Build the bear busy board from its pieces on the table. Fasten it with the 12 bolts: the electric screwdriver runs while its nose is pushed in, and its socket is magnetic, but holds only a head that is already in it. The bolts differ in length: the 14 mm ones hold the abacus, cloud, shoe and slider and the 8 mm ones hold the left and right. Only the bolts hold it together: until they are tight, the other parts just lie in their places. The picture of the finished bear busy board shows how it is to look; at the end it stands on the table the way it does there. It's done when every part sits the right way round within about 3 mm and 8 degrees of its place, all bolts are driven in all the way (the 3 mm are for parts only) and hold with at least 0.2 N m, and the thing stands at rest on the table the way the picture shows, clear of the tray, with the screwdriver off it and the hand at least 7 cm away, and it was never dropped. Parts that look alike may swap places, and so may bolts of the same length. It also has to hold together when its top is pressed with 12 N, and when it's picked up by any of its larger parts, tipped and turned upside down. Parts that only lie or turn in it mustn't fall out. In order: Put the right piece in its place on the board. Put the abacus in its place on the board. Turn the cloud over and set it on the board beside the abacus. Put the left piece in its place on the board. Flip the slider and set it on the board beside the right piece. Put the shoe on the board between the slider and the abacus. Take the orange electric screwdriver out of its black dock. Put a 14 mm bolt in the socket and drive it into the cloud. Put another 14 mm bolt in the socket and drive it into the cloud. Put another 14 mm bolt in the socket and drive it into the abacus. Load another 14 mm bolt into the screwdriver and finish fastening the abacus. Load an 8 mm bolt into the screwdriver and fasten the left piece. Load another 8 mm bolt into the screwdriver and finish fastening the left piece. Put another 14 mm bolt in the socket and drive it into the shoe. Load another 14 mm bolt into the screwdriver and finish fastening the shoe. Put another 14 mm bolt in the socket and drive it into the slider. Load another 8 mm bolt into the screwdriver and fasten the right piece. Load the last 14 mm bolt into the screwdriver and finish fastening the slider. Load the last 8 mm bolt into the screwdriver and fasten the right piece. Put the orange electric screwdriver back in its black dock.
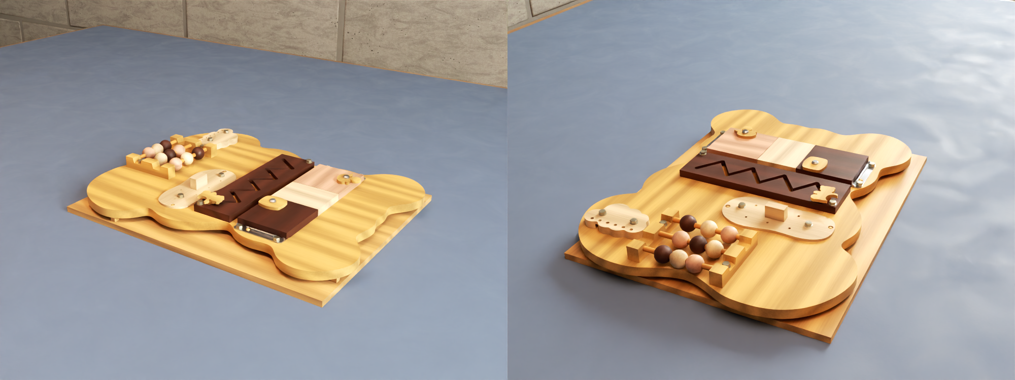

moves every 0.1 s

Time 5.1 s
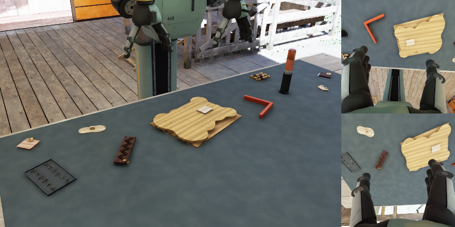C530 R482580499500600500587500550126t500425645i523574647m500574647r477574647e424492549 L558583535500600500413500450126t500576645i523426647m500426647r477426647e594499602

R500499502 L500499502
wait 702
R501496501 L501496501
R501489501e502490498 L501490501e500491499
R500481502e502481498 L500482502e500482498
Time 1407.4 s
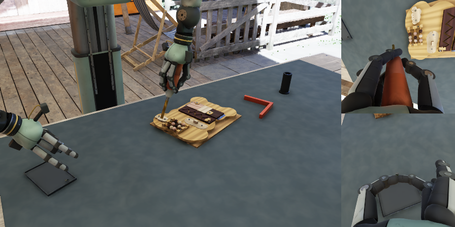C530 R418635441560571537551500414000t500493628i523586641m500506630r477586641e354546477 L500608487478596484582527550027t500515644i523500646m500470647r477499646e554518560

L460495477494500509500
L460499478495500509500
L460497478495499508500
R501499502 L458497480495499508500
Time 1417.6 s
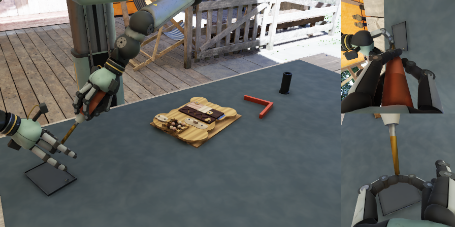C530 R417635441560571536551500414000t500493628i523586641m500506630r477586641e355545477 L437614454446577465565564541027t500515644i523500646m500470647r477499646e520540538

L497502500
L497502500
L497503501e493498495
L497502501
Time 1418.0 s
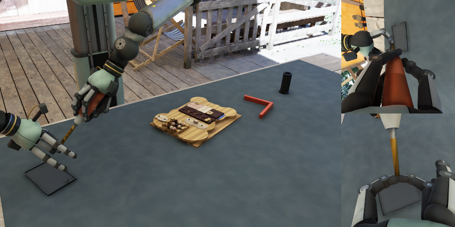C530 R417636441560571536551501414000t500493628i523586641m500506629r477586641e355545477 L436615453446577466565564541027t500515644i523500646m500470646r477499646e519539537

L497501501
L498501501
hold
hold
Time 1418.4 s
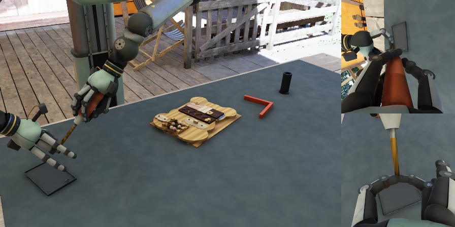C530 R417636441560571536551500414000t500493628i523586641m500506629r477586641e355545477 L436615453446577466565564541027t500515644i523500646m500470646r477499646e518539537

hold
hold
hold
L499500501
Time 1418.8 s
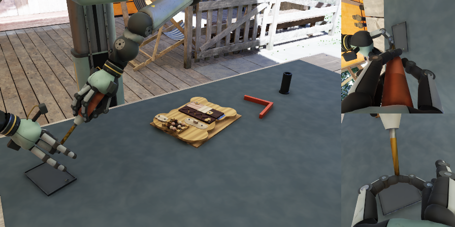C530 R417636441560571536551500414000t500493628i523586641m500506629r477586641e355545477 L436615453446577466565564541027t500515644i523500646m500470646r477499646e518539537

L501498502
L502497503
L503496503
L502496503
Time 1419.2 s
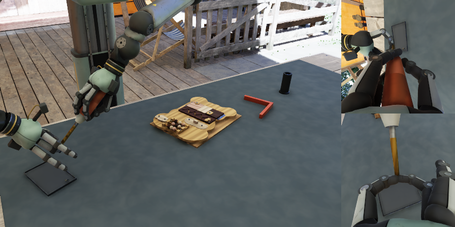C530 R418635441561571536551500414000t500493628i523586641m500506629r477586641e355545477 L437614454446577465565564541027t500515644i523500646m500470647r477499646e520539538

L501497502
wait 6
Ri500499500r500499501
R500499503m500497499
Rt500501500i500500499m500498499
R499500502i500502499r500501499
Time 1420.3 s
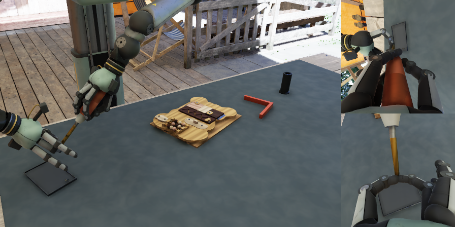C530 R418635441561571536551500414000t500493628i523585641m500506630r477585641e355545477 L437614454446577466565564541027t500515644i523500646m500470647r477499646e520539538

R498501500i500504498r500503498
R497502500i500504498r500504498
R497503500i500503498r500504498e507499497
R497503501i500503498m500499500r500503498
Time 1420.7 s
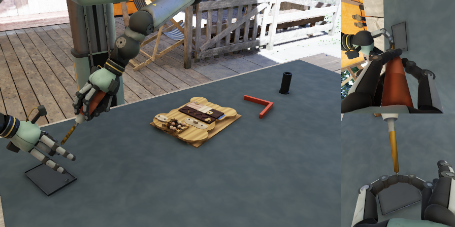C530 R416637440561571537551500414000t500493629i523589639m500506629r477589639e357545477 L437614454446577466565564541027t500515644i523500646m500470647r477499646e520539538

R497501502r500502499
Ri500502499r500502499
Ri500502499r500502499
hold
R501498502
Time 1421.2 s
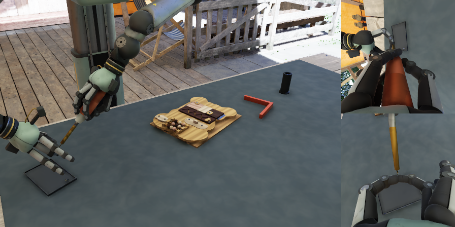C530 R416637440561571536551500414000t500493628i523592637m500506630r477592638e357545476 L437614454446577466565564541027t500515644i523500646m500470647r477499646e520539538

R501499502r500501499
Ri500501500
hold
hold
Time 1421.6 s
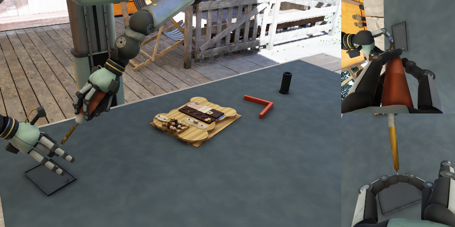C530 R416638440561571536551500414000t500493628i523594637m500506630r477592637e357545476 L437614454446577465565564541027t500515644i523500646m500470647r477499646e520539538

Ri500503498
hold
Ri500503497
hold
L500498502500501500500
hold
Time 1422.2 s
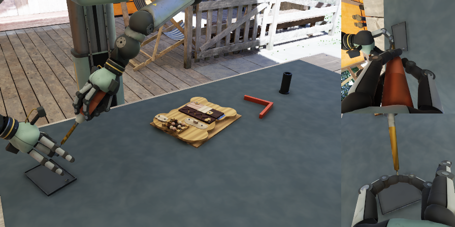C530 R416638440561571536551500414000t500493628i523593637m500506630r477592637e357545476 L437614454446577466565564541027t500515644i523500646m500470647r477499646e520539537

hold
hold
hold
hold
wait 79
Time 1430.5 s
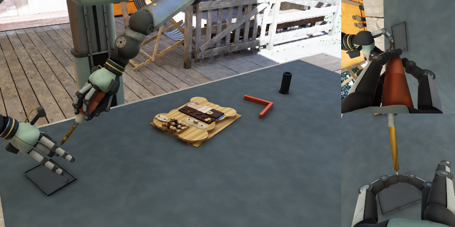C530 R416638440561571536551500414000t500493628i523592638m500506630r477592637e357545476 L437614454446577466566564541027t500515644i523500646m500470647r477499646e520539537

Ri500502498 L503497503
Rt500499500m500501500r500503498 L510490508
Rt500495500i500510492m500504500r500507495 L518483514500500499500
Rt500493501m500506501r500509493 L527485524501500498500
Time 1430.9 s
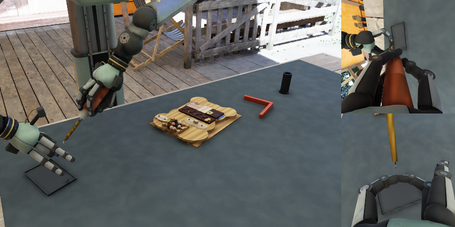C530 R416638440561571537551500414000t500492628i523592638m500507630r477595635e357545476 L441611456447577466566563541027t500515644i523500646m500470647r477499646e525537540

R501498503498498500500t500497501m500502501r500508494 L532490532503500497500e530490516
R501500502492492498500t500496500i500504496m500504500 L535495536503500495500
R502501500485485496500t500494500i500503497m500506500 L536496538503500494500
R502502499478477495500 L535497540504501494500
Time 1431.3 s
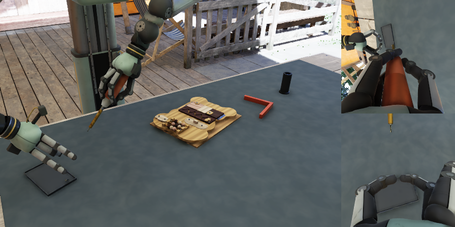C530 R416638440558573535561489422007t500487629i523599632m500512630r477603629e356544476 L456609471452582469570557543027t500515644i523500646m500470647r477499646e540534549

R503502499474471494500 L534496539504501495500e526488522
R502503499473468495500 L534497539504500495500
R502502498474467495500i500504496 L535498538504500495500
R503502498475465495500 L536499537504501495500
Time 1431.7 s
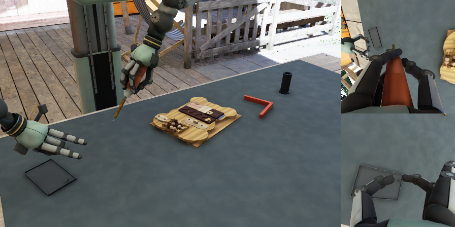C530 R417640438549582530586460468015t500483629i523600632m500516631r477603629e355540475 L471608487459587473574549546027t500515644i523500646m500470647r477499646e551529560

R503502498476464496500 L536499537503501494500e521488525
R504502498477464497500 L535497538503500494500
R503502499478463498500 L535495539504500495500
R503502499479462498500e510488493 L536495539504500495500
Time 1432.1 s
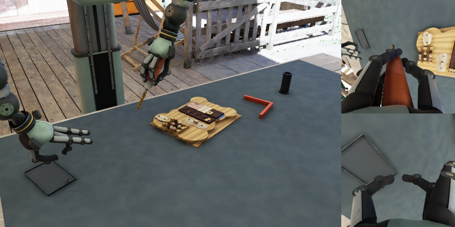C530 R418642437538589525584456531015t500483629i523600632m500516631r477603629e356536473 L487607503466591478578541547027t500515644i523500646m500470647r477499646e561525572

R503503498480461498500 L537497539504500494500
R502503498481461499500 L535498539504501494500e514488531
R502503498483461501500 L534498539503501495500
R502502498485461501500 L534496539503500495500
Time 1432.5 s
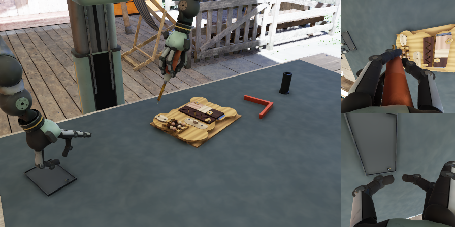C530 R419644435526595518548472583015t500483629i523600632m500516631r477603629e360531470 L503607519474595482582532548027t500515644i523500646m500470647r477499646e568520588

R502502499485460502500 L536496539504500494500
R502502499487460503500 L537496536504500494500e507489533
R503503498489459503500e522491494 L535499533504500495500
R502504497489458504500 L528506527503501496500
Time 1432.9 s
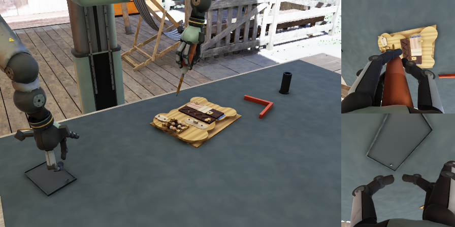C530 R420646433514598511490491599015t500483629i523600632m500516631r477603629e367528468 L520606535482597487584522550027t500515644i523500646m500470647r477499646e571516604

R501503498490459505500 L519513520502501497500
R501504498493460506500 L511520514501500498500
R502505497494464506500 L505522509
R501511499496474504500 L501524505
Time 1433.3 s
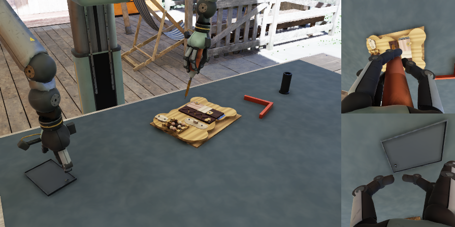C530 R420648432501600503435498576015t500483629i523600632m500516631r477603629e377525466 L526615541484598489585519550027t500515644i523500646m500470647r477499646e571519610

R500516500498485502500e514514503 L499521502500500499500
R499519500499493501500 L498512501
R499518501
R499511501
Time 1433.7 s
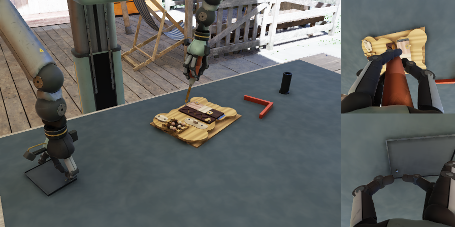C530 R421656431499600502425498567015t500483629i523600632m500516631r477603629e381530467 L526621542485598489585518550027t500515644i523500646m500470647r477499646e571521608

R500502501500500500500
hold
hold
R499499501
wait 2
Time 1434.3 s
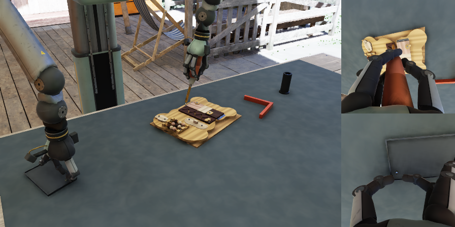C530 R421656431498600502425498567015t500483629i523600632m500516631r477603629e382531467 L526621542485598489585518550027t500515644i523500646m500470647r477499646e571521609

R499499501
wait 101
L499501500
L499503499
L499503500501500500500
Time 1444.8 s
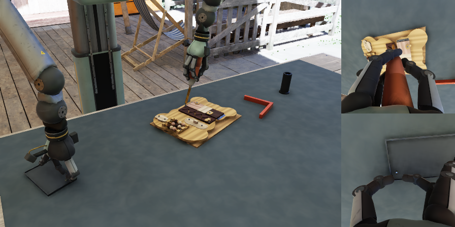C530 R421656431498600502425498567015t500483629i523600632m500516631r477603629e382531467 L526622541485598489585518550027t500515644i523500646m500470647r477499646e571522608

L499501501
L500500501
L500500502
L500499502
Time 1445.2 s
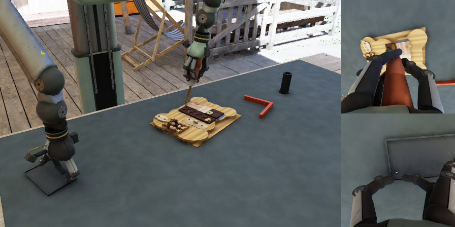C530 R421656431498600502425498566015t500483629i523600632m500516631r477603629e382531467 L526623542485598490585518550027t500515644i523500646m500470647r477499646e571522607

L500499502
hold
L499498500501500499500
L496497499502500496500
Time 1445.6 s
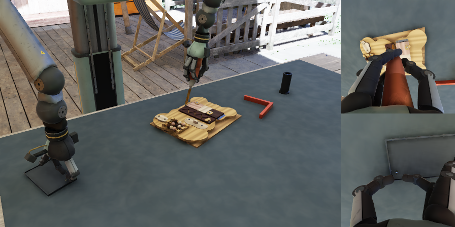C530 R421656431498600502425498567015t500483629i523600632m500516631r477603629e382531467 L526623542486599491585516550027t500515644i523500646m500470647r477499646e571522607

L494496498503500494500
L491496496504500493500
L490496495505500493500i500501500
L489496494505500492500e493497460
